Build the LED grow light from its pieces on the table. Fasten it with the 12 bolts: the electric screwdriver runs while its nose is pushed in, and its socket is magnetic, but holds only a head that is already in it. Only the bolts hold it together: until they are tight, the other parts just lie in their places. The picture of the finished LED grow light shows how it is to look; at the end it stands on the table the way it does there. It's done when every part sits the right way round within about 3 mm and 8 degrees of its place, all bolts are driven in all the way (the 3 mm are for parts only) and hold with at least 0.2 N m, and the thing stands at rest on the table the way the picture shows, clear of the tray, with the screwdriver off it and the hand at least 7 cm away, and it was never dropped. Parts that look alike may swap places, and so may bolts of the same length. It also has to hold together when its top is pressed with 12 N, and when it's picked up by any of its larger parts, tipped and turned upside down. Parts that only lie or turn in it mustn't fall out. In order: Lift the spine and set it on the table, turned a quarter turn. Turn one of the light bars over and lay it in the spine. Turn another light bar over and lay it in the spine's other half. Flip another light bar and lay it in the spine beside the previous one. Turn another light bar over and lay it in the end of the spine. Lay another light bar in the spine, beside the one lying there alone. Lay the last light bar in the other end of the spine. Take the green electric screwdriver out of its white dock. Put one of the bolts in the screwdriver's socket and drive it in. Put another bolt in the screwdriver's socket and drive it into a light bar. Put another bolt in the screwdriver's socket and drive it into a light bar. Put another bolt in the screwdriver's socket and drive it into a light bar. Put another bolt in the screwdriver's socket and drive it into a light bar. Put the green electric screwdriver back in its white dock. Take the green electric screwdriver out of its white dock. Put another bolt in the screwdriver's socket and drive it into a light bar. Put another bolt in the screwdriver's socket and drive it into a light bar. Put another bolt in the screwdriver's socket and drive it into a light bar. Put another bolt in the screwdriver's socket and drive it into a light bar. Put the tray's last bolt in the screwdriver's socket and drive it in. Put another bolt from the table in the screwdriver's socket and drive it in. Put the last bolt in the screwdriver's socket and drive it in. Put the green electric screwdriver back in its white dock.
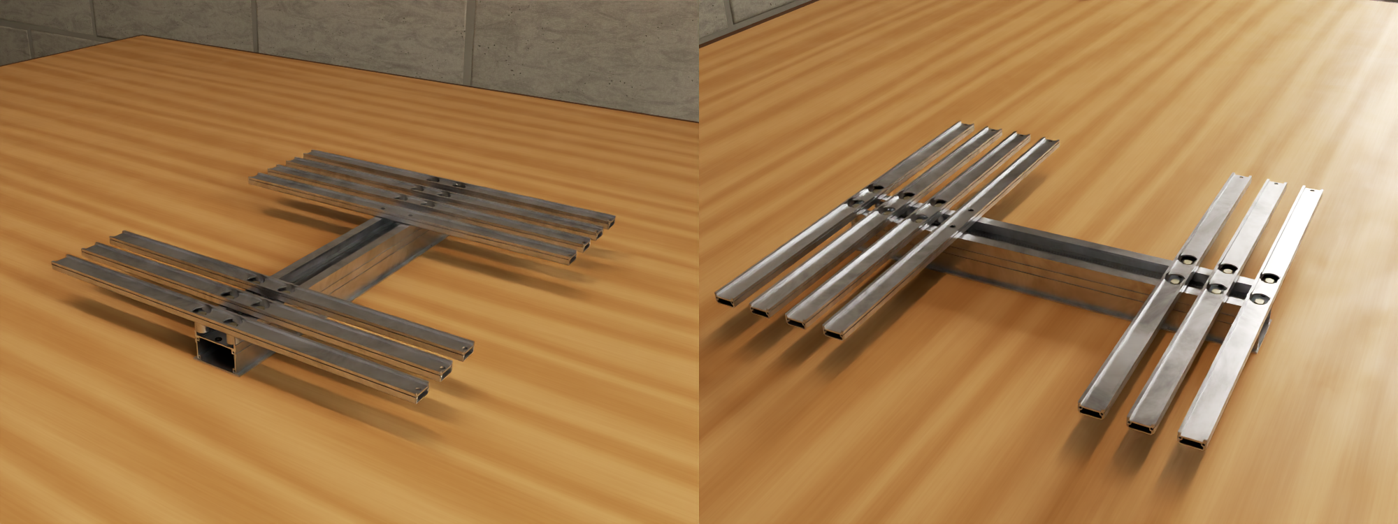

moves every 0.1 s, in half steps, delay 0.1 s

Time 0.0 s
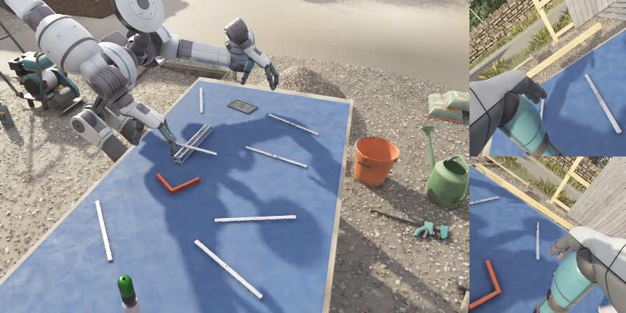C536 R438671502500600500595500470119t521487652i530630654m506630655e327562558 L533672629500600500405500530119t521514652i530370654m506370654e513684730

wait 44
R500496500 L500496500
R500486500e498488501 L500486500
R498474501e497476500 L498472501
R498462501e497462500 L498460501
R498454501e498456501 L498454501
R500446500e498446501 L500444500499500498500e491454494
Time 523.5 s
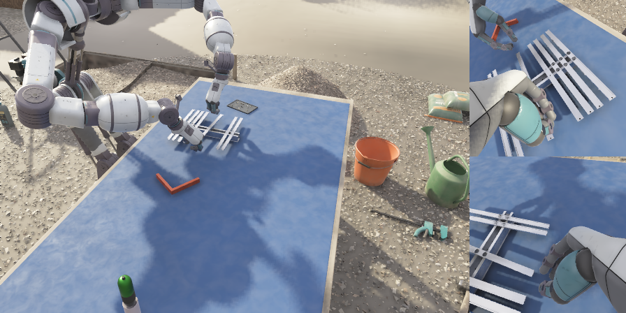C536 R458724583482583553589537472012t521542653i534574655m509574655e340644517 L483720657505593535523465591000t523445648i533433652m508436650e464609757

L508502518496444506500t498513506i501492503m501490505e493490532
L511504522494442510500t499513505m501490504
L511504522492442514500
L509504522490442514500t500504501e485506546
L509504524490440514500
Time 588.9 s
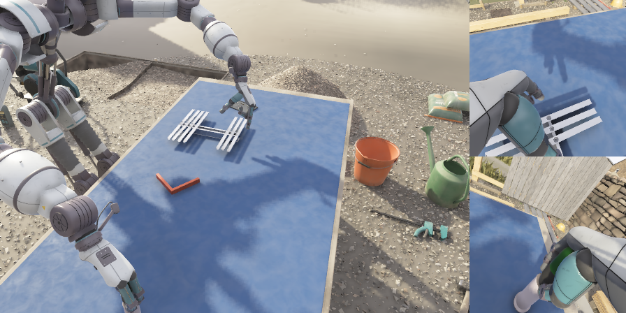C536 R440707382512599489569484430022t522536653i534579654m509579654e321632467 L508710617451583471415462536085t521514652i522370653m508445593e445613726

Rt503530490i498486496
hold
hold
Rt503529490
Rt503528491i498487496m500488495
hold
Rt503527491
Ri498488496
Rm499489495
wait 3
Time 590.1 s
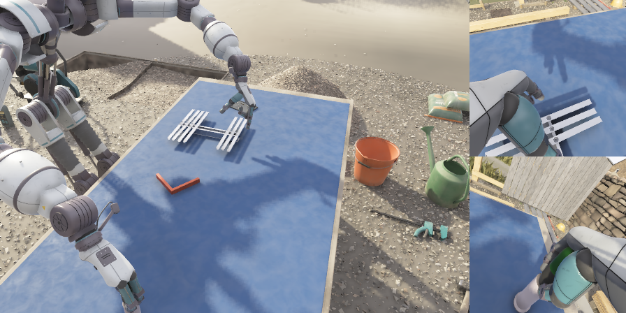C536 R440707382512599489569484430022t522536653i534579654m508578654e321632467 L508710617451583471415462536085t521514652i522370653m508445593e445613726

Ri498487496
Rt503528491
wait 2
R501498499
R500490497
R500482497
R500468500
R500452500
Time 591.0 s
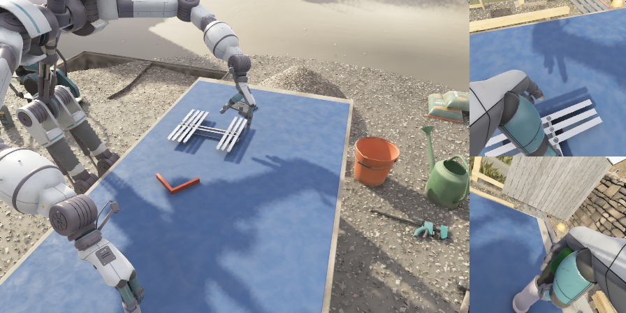C536 R440704382512599489569484430022t522536653i534579654m508579654e320631467 L508710616451583471415462536085t521514652i522370653m508445593e445613726

R500440500
R500434500
R500430500m500489496
R499424499t503527491
R500426506
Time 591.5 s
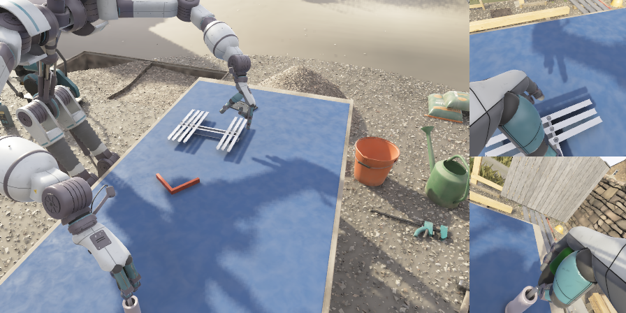C536 R440688382512599488569483430022t522536653i534579654m509579654e317626465 L508710616451583471415462536085t521514652i522370653m508445593e445613726

R500430511501498501500
R499436524501496501500e481472493
R497444541503494503500
R493458565503492503500
R493470584503488506500
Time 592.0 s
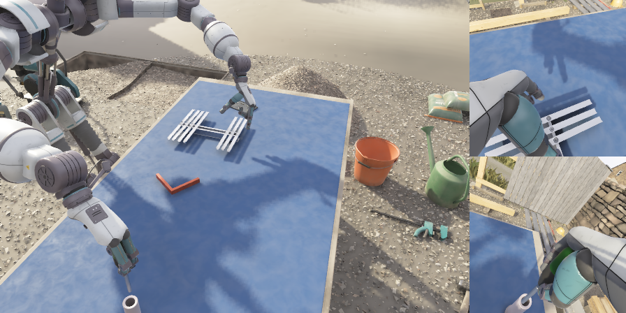C536 R439673392511599490573485433022t522536653i534579654m509579654e311620464 L508711616451582471415462536085t521514652i522370653m508445593e445613726

R490478598504486507500
R493482606506486505500
R493484609506486505500
R493484609507484507500e469482498
R493482609506484508500
